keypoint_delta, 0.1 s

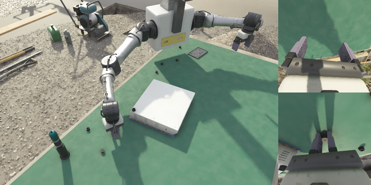R -135 859 582, 0 100 0, -90 1 -44, 18. L 641 646 1067, 0 100 0, 91 0 42, 94. Base. Camera 878, 0 70 71, 100 1 0

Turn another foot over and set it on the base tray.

R500498500483500492516500508 L500500500500500499499500501 B500500500
